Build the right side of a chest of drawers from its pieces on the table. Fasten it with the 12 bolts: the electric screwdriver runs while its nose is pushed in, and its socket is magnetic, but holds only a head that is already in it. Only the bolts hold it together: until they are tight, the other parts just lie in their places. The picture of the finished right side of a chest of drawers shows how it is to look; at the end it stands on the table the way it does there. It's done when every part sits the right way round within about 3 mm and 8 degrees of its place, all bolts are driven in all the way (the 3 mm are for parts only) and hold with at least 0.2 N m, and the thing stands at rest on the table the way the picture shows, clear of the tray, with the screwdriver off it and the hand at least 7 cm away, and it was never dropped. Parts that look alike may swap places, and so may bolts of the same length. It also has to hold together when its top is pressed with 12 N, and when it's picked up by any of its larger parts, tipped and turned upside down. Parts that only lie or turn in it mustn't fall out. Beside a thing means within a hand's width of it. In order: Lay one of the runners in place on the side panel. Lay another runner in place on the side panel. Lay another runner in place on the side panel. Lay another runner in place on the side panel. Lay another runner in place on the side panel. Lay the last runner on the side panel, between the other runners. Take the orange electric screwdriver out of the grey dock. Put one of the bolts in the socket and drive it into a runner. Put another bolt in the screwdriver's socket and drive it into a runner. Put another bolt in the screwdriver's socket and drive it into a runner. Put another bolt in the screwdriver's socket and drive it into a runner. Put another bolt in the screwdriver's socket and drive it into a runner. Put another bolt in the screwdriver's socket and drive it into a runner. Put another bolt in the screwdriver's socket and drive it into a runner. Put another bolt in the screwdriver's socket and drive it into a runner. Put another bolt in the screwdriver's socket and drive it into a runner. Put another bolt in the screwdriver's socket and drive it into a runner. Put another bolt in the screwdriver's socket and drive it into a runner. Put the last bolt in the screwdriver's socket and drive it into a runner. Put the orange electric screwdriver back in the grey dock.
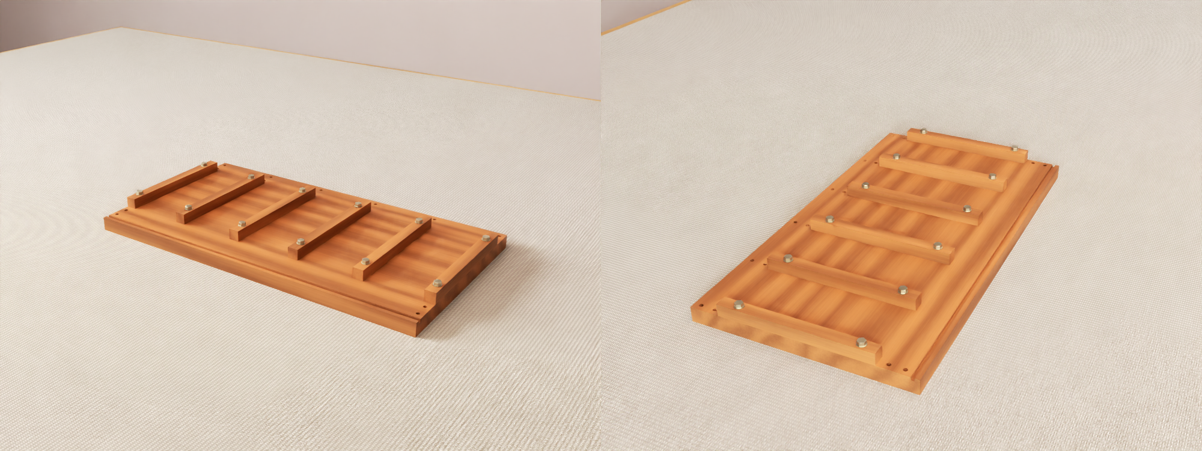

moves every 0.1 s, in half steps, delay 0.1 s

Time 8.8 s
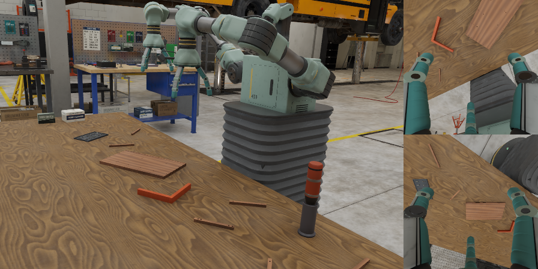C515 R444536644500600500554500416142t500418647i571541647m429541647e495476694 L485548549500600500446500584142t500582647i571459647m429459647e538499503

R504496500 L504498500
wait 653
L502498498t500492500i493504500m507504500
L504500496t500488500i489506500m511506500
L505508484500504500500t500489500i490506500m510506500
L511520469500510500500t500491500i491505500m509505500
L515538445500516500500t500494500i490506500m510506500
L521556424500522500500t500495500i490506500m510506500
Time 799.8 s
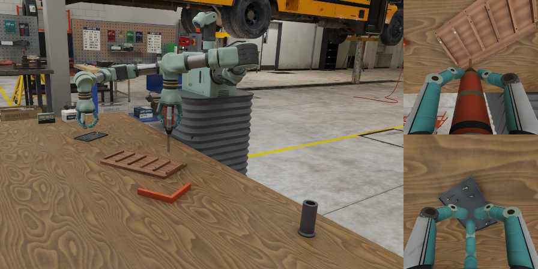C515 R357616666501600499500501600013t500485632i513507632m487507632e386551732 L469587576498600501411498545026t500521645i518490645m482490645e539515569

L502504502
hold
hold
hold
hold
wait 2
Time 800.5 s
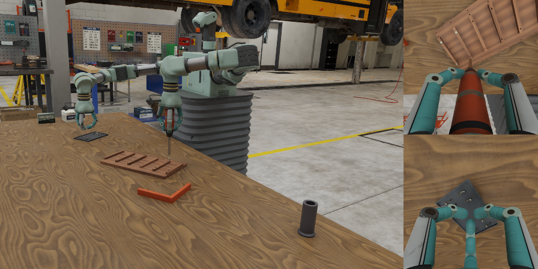C515 R356617666500600500503500600013t500485632i513507632m487507632e387551730 L469589576498600500411499545026t500521645i518490645m482490645e539516568

hold
hold
hold
hold
hold
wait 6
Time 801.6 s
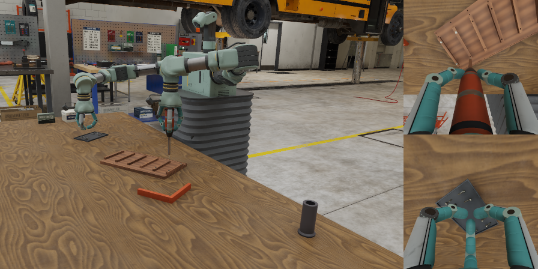C515 R356617666500600500503500600013t500485632i513507632m487507632e387551730 L469589576498600500411499545026t500521645i518490645m482490645e539516568

hold
hold
hold
hold
hold
Lm537519469
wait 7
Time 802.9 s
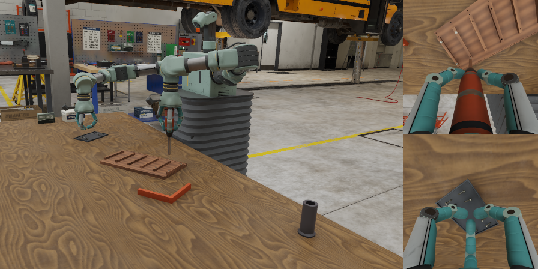C515 R356617666500600500503500600013t500485632i513507632m487507632e387551730 L469589576498600500411499545026t500521645i518490645m482490645e539516568

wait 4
L500498502
L498502500
L496506500
L496506500
L496504500
L498502502
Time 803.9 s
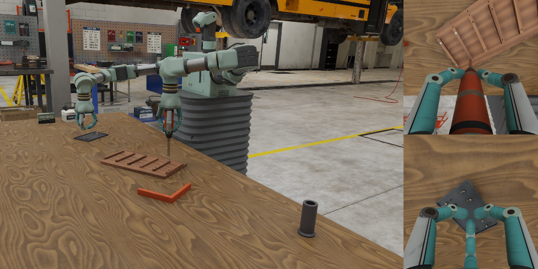C515 R356617666500600500503500600013t500485632i513507632m487507632e387551730 L468590576499600500411499545026t500521645i518490645m482490645e538517568

hold
hold
hold
hold
hold
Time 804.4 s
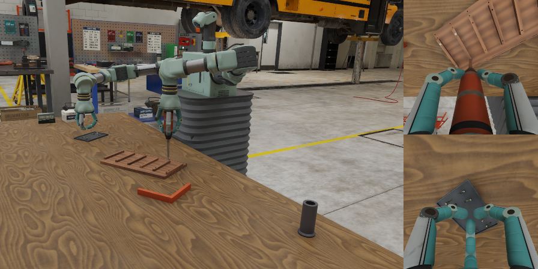C515 R356617666500600500503500600013t500485632i513507632m487507632e387551730 L468591575498600500411499545026t500521645i518490645m482490645e538517568

hold
L502494502
hold
L502496502
L502500502
L502504502
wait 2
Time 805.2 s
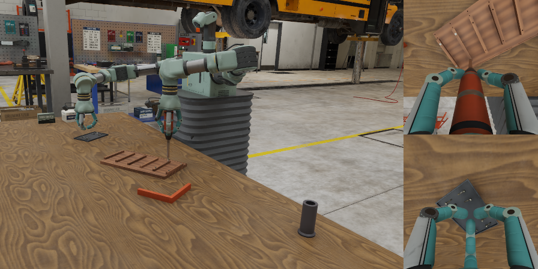C515 R356617666500600500503500600013t500485632i513507632m487507632e387551730 L468592575498600500411499545026t500521645i518490645m482490645e538518568

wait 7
L500496504
L500500504
L502504504
L502506504m538518469
L502504504
